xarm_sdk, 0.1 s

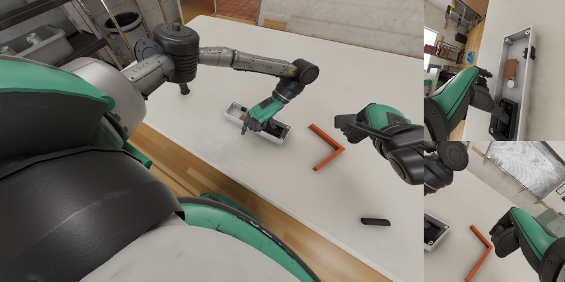R 487 -110 141, 29 10 -95, 96 1 29, 0, tips 21 44 81, 17 48 125, 6 44 74, -10 40 66, -22 38 60. L 444 101 30, -16 -23 -96, 68 -73 6, 72, tips 15 12 123, 16 -106 124, 6 -44 74, -10 -40 66, -22 -39 59. Base. Head 35 54. Camera 122 42 492, 35 34 -87, 57 -82 -9
right.set_servo_cartesian([487.1, -109.7, 140.8, 163.2, -5.2, 92.2])
right.set_gripper_position(0)
right.move_thumb(20.9, 44.3, 80.5)
right.move_index(17.1, 48.3, 124.6)
right.move_middle(6.1, 43.5, 74.2)
right.move_ring(-9.9, 40.1, 66.5)
right.move_little(-22.2, 38.2, 59.5)
left.set_servo_cartesian([443.5, 101.3, 29.8, 176.4, 15.6, 42.3])
left.set_gripper_position(639)
left.move_thumb(15.4, 12.4, 122.6)
left.move_index(15.6, -105.8, 123.6)
left.move_middle(6.2, -43.6, 74.0)
left.move_ring(-9.8, -39.8, 65.7)
left.move_little(-21.6, -39.0, 59.4)
base.move(0.0, 0.0, 0.0)
head.move(35.3, 54.0)

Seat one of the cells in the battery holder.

right.set_servo_cartesian([473.4, -68.4, 116.6, 157.9, -6.2, 87.1])
right.move_thumb(20.8, 44.6, 80.8)
right.move_index(16.8, 48.1, 124.5)
right.move_middle(6.0, 43.3, 74.8)
right.move_ring(-9.9, 40.1, 66.4)
right.move_little(-22.2, 38.2, 59.4)
left.set_servo_cartesian([443.1, 101.5, 30.0, 176.4, 15.6, 42.3])
left.set_gripper_position(635)
left.move_thumb(15.7, 11.9, 123.5)
left.move_index(16.2, -106.0, 123.6)
left.move_middle(6.4, -43.0, 73.8)
left.move_ring(-9.9, -39.9, 64.9)
left.move_little(-21.1, -38.2, 58.6)
head.move(35.2, 54.0)
